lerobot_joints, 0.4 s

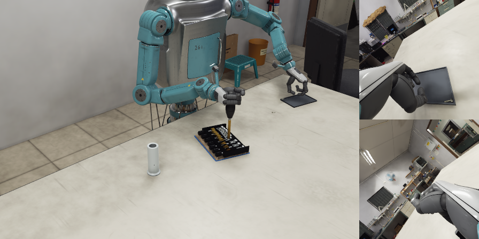R joints 7 15 -19 119 -52 -36 150, 560 -192 212, 86 50 7, 50 -87 3, 0, tips 36 63 103, 20 34 72, 6 33 71. L joints 21 69 -42 121 20 -55 81, 453 330 19, 9 -16 -98, -95 -30 -4, 3, tips 18 -34 107, 18 -60 108, 6 -43 74. Torso joints 261. Base. Camera 1350 -1232 823, -65 58 -48, 67 75 0
{"right_j1.pos": 7.5, "right_j2.pos": 14.9, "right_j3.pos": -19.4, "right_j4.pos": 119.2, "right_j5.pos": -52.1, "right_j6.pos": -36.5, "right_j7.pos": 149.8, "right_grip.pos": 0, "right_thumb_x.pos": 35.8, "right_thumb_y.pos": 62.9, "right_thumb_z.pos": 102.6, "right_index_x.pos": 19.5, "right_index_y.pos": 34.5, "right_index_z.pos": 72.2, "right_middle_x.pos": 5.5, "right_middle_y.pos": 33.5, "right_middle_z.pos": 71.2, "left_j1.pos": 21.3, "left_j2.pos": 69.3, "left_j3.pos": -42.3, "left_j4.pos": 121.3, "left_j5.pos": 19.7, "left_j6.pos": -55.1, "left_j7.pos": 81.0, "left_grip.pos": 3, "left_thumb_x.pos": 18.0, "left_thumb_y.pos": -34.1, "left_thumb_z.pos": 106.6, "left_index_x.pos": 18.4, "left_index_y.pos": -60.0, "left_index_z.pos": 107.8, "left_middle_x.pos": 6.5, "left_middle_y.pos": -43.3, "left_middle_z.pos": 73.8, "t1.pos": 260.7, "forward.pos": 0.0, "left.pos": 0.0, "turn_left.pos": 0.0}

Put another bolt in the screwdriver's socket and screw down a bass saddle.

{"right_j1.pos": 7.0, "right_j2.pos": 13.9, "right_j3.pos": -18.6, "right_j4.pos": 119.4, "right_j5.pos": -52.0, "right_j6.pos": -35.6, "right_j7.pos": 149.1, "right_grip.pos": 0, "right_thumb_x.pos": 34.0, "right_thumb_y.pos": 65.4, "right_thumb_z.pos": 101.3, "right_index_x.pos": 21.7, "right_index_y.pos": 44.5, "right_index_z.pos": 56.3, "right_middle_x.pos": 5.7, "right_middle_y.pos": 43.5, "right_middle_z.pos": 56.3, "left_j1.pos": 21.3, "left_j2.pos": 69.2, "left_j3.pos": -42.3, "left_j4.pos": 121.3, "left_j5.pos": 19.6, "left_j6.pos": -55.1, "left_j7.pos": 81.0, "left_grip.pos": 2, "left_thumb_x.pos": 18.0, "left_thumb_y.pos": -34.1, "left_thumb_z.pos": 106.6, "left_index_x.pos": 18.4, "left_index_y.pos": -59.9, "left_index_z.pos": 107.7, "left_middle_x.pos": 6.4, "left_middle_y.pos": -43.1, "left_middle_z.pos": 73.4, "t1.pos": 261.1, "forward.pos": 0.0, "left.pos": 0.0, "turn_left.pos": 0.0}
